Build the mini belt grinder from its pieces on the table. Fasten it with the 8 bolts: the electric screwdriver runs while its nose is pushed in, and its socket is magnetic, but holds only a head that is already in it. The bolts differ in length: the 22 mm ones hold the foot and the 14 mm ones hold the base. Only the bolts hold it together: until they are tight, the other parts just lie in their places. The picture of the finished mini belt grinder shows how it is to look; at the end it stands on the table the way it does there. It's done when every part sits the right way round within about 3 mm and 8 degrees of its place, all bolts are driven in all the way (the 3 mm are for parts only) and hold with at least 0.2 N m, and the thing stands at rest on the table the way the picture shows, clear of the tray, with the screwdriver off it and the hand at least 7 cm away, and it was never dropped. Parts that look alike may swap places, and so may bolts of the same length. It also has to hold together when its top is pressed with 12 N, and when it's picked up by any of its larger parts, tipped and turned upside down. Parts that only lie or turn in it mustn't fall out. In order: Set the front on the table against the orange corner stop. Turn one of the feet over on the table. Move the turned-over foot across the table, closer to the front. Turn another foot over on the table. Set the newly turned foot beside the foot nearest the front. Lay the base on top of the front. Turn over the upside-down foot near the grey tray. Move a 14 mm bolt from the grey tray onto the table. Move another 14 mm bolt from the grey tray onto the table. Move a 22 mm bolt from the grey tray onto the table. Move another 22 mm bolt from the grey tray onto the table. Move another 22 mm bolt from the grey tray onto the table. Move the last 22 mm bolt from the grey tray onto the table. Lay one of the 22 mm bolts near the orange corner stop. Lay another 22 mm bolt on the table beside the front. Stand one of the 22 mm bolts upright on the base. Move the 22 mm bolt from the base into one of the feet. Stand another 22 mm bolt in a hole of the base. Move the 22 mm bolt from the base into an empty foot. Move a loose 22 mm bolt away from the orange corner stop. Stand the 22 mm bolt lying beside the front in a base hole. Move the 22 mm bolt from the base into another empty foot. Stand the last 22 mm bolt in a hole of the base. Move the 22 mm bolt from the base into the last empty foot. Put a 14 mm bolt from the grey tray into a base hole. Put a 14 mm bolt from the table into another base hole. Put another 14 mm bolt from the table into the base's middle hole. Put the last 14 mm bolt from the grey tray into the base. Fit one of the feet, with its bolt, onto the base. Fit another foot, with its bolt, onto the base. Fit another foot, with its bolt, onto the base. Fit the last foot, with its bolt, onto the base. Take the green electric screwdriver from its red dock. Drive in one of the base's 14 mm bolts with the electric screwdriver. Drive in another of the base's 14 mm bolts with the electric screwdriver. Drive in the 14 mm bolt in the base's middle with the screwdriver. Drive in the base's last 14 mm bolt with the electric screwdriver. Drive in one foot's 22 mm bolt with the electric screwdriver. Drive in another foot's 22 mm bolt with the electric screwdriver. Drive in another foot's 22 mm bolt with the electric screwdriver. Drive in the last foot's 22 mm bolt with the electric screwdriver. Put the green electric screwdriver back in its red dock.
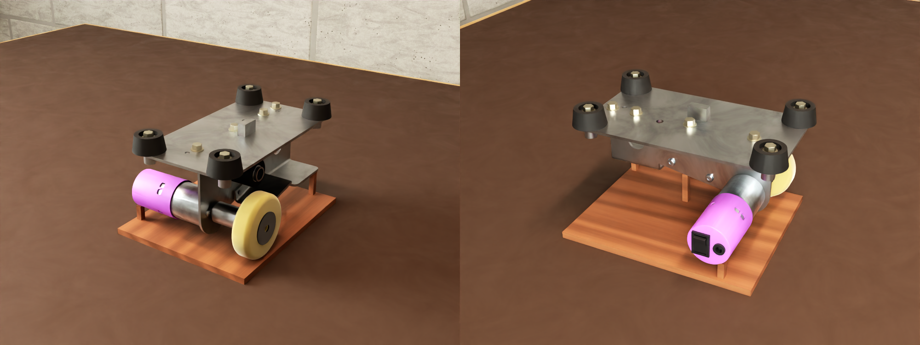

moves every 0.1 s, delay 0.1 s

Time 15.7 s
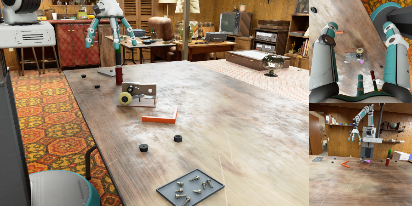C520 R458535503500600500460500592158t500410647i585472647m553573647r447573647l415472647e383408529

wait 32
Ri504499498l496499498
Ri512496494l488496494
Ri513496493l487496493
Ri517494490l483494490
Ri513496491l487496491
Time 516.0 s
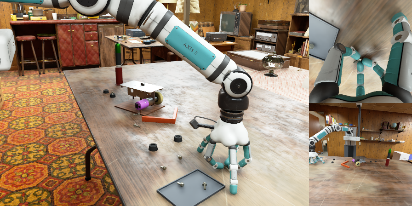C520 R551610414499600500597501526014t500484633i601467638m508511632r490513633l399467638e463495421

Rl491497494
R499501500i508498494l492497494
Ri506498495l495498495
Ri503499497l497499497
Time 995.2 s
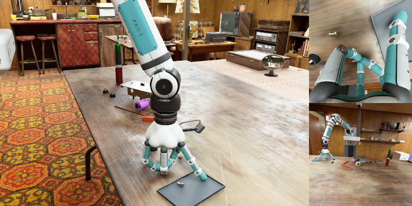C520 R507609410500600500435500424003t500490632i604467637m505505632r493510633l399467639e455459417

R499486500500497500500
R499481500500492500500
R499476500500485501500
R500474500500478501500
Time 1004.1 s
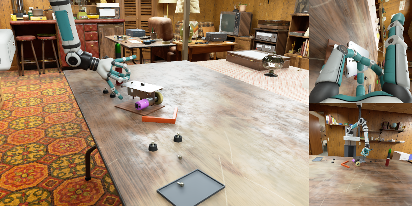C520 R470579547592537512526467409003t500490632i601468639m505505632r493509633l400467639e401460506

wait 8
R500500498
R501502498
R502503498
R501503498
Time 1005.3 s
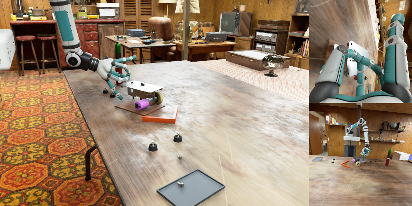C520 R471580547592537512526467409003t500490632i601468639m505505632r493509633l400467639e401460506

R500502498
R499501499
R499501499
hold
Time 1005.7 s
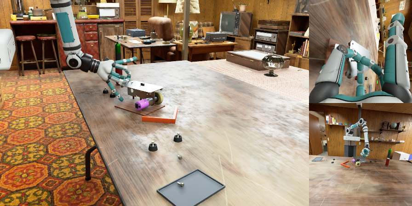C520 R471581547592537512526467409003t500490632i601468639m505505632r493509633l400467639e402462506

hold
R500500499
Rr502497498
hold
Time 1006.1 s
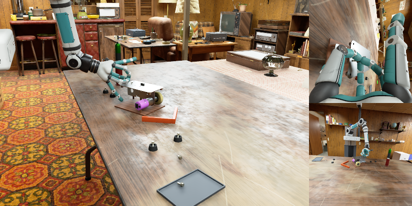C520 R471582547592537512526467409003t500490632i601468639m505505632r493510633l400467639e402462506

hold
hold
hold
hold
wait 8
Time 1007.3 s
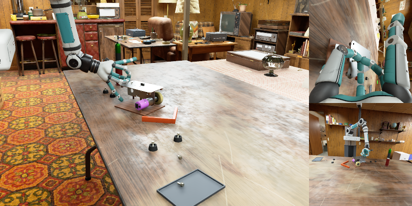C520 R471582547592537512526467409003t500491632i601468639m505505632r493510633l400467639e402462506

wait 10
R499498499
R499497499
R499497499
hold
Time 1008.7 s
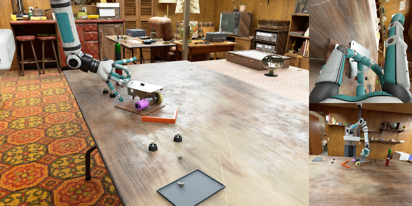C520 R471581547592538512526467409003t500490632i601468639m505505632r493510633l400467639e402462506

R499498500
hold
hold
hold
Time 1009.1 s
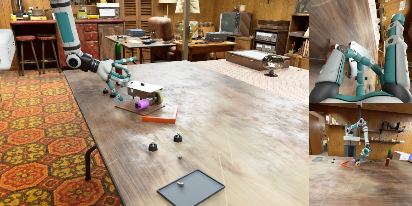C520 R471581547592537512526467409003t500490632i601468639m505505632r493510633l400467639e401462506

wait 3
R500500499
hold
hold
R499500499
Rr503497498
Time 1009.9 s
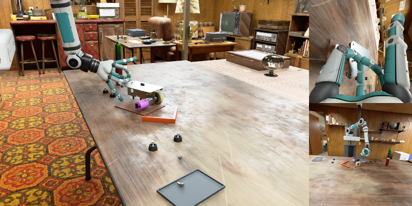C520 R471581547592537512526467409003t500490632i601468639m505505632r493510633l400467639e402462506

hold
hold
R500500498
hold
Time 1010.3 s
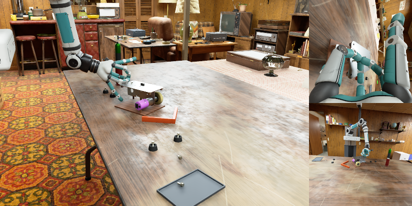C520 R471582548592537512526467409003t500491632i601468639m505505632r493510633l400467639e402462506

hold
hold
hold
R499499499
hold
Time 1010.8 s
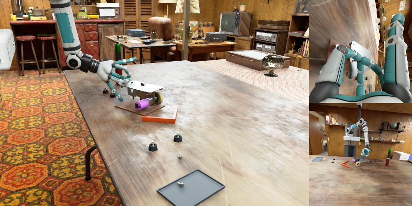C520 R471582547592537512526467409003t500491632i601468639m505505632r493510633l400467639e402462506

hold
hold
hold
hold
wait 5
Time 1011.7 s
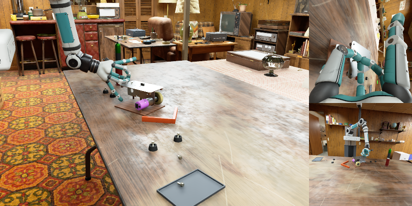C520 R470582547592537512526467409003t500491632i601468639m505505632r493510633l400467639e402462506

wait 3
R500498498
R500497498
hold
R499498498
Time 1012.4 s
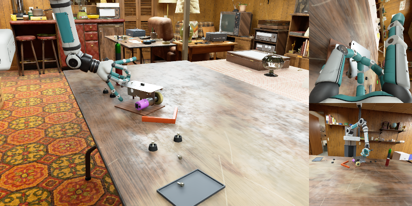C520 R471581547592538512526467409003t500491632i601468639m505505632r493510633l400467639e402462506

hold
hold
R500499499
hold
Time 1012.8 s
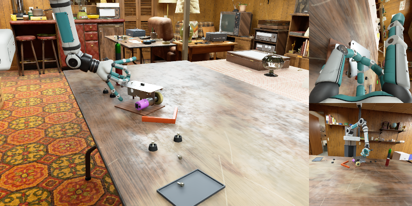C520 R470581547592537512526467409003t500491632i601468639m505505632r493510633l400467639e401462506

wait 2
R499500499
hold
R500500499
R500500499
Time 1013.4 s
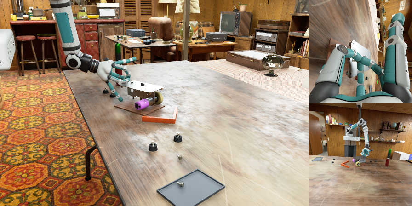C520 R470581547592537512526467409003t500491632i601468639m505505632r493510633l400467639e402462506

hold
hold
hold
hold
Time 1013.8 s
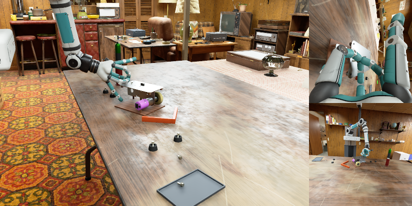C520 R470582547592537512526467409003t500491632i601468639m505505632r494510633l400467639e402462506

R500500498
hold
Rr502496498
R499499499
hold
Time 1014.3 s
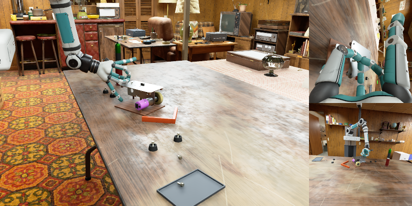C520 R471582547592537512526467409003t500491632i601468639m505505632r494510633l400467639e402462506

hold
hold
hold
hold
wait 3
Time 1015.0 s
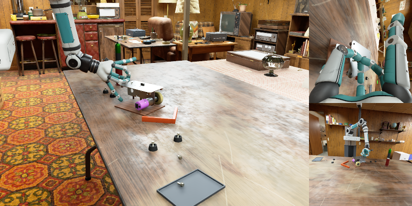C520 R470582547592537512526467409003t500491632i601468639m505505632r494510633l400467639e402462506

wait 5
R500498499
R500497499
R501497499
hold
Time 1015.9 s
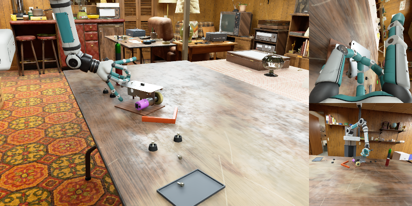C520 R470581547592538512526467409003t500491632i601468639m505505632r493510634l400467639e402462506

hold
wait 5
R500500499
hold
hold
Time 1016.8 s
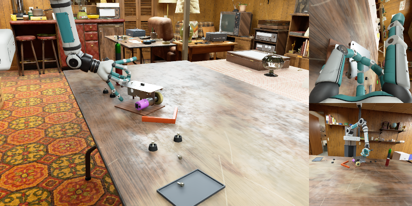C520 R471581547592537512526467409003t500491632i601468639m505505632r493510634l400467639e402462506

R499500498
hold
hold
hold
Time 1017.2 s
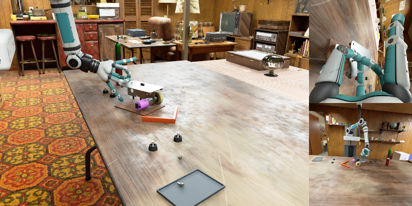C520 R471581547592537512526467409003t500491632i601468639m505505632r493510634l400467639e402462506

hold
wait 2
Rt500501500
hold
hold
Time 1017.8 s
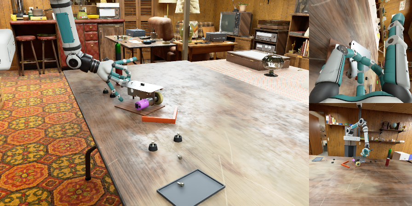C520 R471582547592537512526467409003t500490633i601468639m505505632r493510634l400467639e402462506

Rt500502499r503496497
hold
hold
hold
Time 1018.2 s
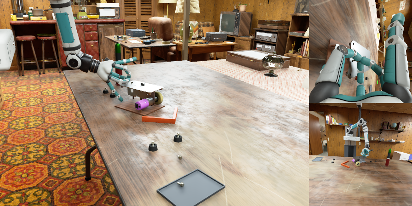C520 R471582547592537512526467409003t500491633i601468639m505505632r494510634l400467639e402462506

hold
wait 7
R500499499
R500498499
R500497499
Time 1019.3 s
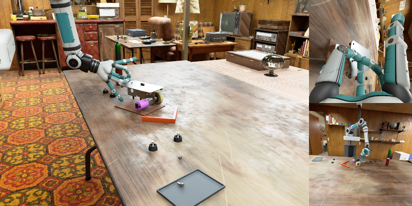C520 R471581547592537512526467409003t500491633i601468639m505505632r494510634l400467639e402462506

R499497498
R498498498
hold
hold
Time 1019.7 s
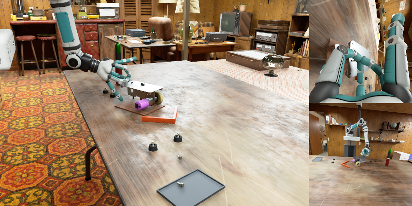C520 R471581547592538512526467409003t500491633i601468639m505505632r493510634l400467639e402461506

hold
Rr503497497
hold
hold
Rr502496498
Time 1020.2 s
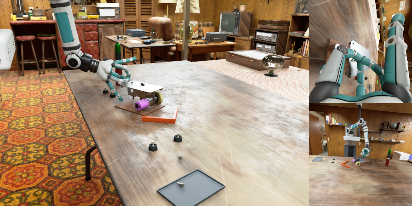C520 R470581547592537512526467409003t500491633i601468639m505505632r493510633l400467639e402461506

R500500499
hold
R499500498m498500499r503496497
R499500498
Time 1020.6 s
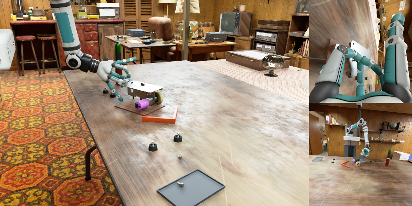C520 R471581547592537512526467409003t500491633i601468639m505505632r493509634l400467639e402462506

hold
hold
R500500499
hold
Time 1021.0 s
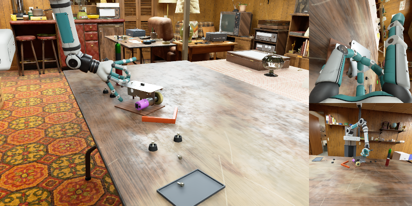C520 R470582547592537512526467409003t500491633i601468639m505505632r493509634l400467639e402462506

hold
R499499499
hold
R499500499
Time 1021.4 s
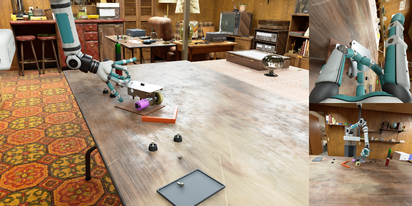C520 R470582547592537512526467409003t500491633i601468639m505505632r493509634l400467639e402462506

hold
R500499499
hold
Rr504497497
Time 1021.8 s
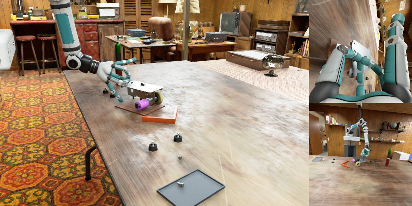C520 R470582547592537512526467409003t500491633i601468639m505505632r493509634l400467639e402463507

hold
hold
Rr502496497
hold
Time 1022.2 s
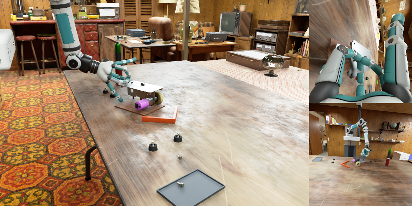C520 R470582547592537512526467409003t500491633i601468639m505505632r494510634l400467639e402462507

hold
Rr503497497
R499500499t500502498
hold
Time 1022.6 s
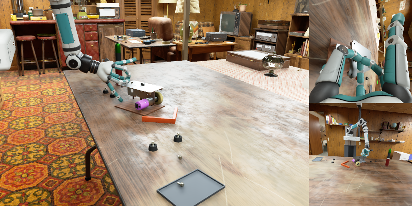C520 R470582547592537512526467409001t500491632i601468639m505505632r493508633l400467639e402462507

hold
hold
hold
hold
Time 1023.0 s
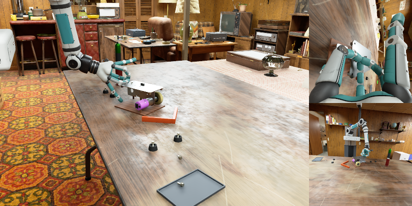C520 R470582547592537512526467409001t500492632i601468639m505505631r493508633l400467639e402463507

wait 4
Ri507497495
Rt500499500m500502500r501500498l496499497
Rt500495501i505498496m502506501r499502499l490497493
Rt500493501i509497492m503507501r498504500l489496491
Rl491497492
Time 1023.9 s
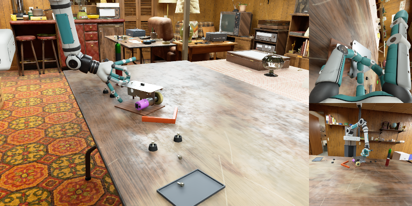C520 R470582547592537512526467409004t500490632i605466636m506506631r493509633l396466637e402463507

R500498499i507498494r499502500
hold
Ri503499497l498499498
hold
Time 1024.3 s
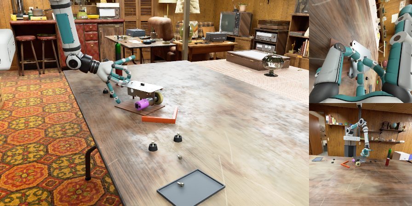C520 R470582547592537512526467409013t500485633i611464631m508511632r491512633l389464631e402463507

Rl498500499
Ri502499498
Rl497499497
Rl496499496
Ri501500499l498499498
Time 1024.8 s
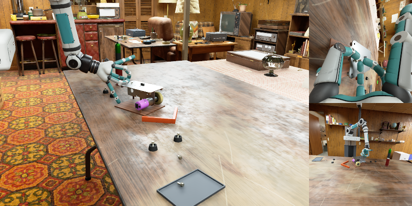C520 R470582547592537512526467409014t500485633i612463630m508512632r491512633l389464631e402463507

Rl499500499
Rl498499498
Rl497499497
Rl495498495
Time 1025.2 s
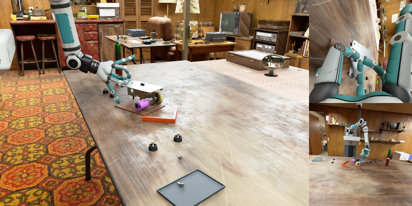C520 R470582547592538512526467409014t500485633i612464630m508512632r491512633l389464631e402462507

Ri502499498
Rl494498494
hold
Ri501500499l494498494
hold
Rl494498493
hold
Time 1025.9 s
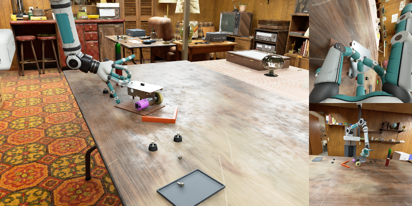C520 R471582547592537512526467409014t500485633i612464630m508512632r491512633l388464630e402462507

Rl495498494
Rl497499496
hold
Rl497499496
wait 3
Rl496499495
Rl496499494
Rl496498494
Rl496498494
Rl496498493
Rl495498493
Rl495498492
Rl494498491
Rl493498490
Rl492498489
Rl491497488
Rl491497487
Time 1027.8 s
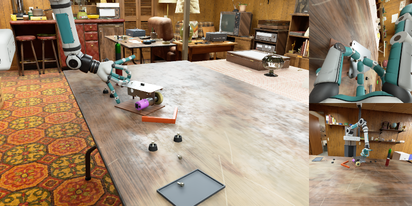C520 R471582547592537512526467409014t500485633i611464631m508512632r491512633l387464629e402462507

R499500498l491497487
Rl495498493
Rt500502499i500500499m499498499r501498499l500500499
Ri499500500l503501502
R499497498t500501499i501500499m500500499r500500499l503501503
R500494499t500497500i502499498m502503500r498503500l498499498
Rt500495501i505498495m503505501r497504501l497499497
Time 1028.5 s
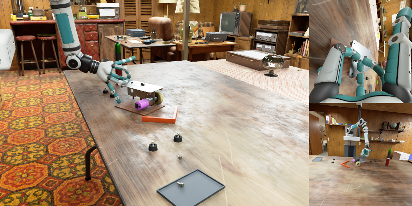C520 R470582547592538512526467409011t500486632i608465634m508510632r492511632l392465633e402462506

Ri504499496l496499496
Rl496499496
Rl497499498
hold
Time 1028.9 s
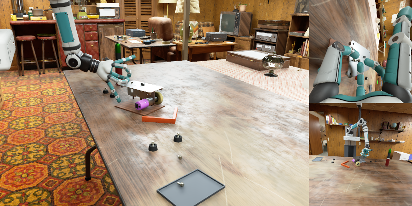C520 R470581547592537512526467409020t500482633i609465633m510515633r489515633l391465633e402462506

Rl497499497
Ri506498494
hold
Ri504499496
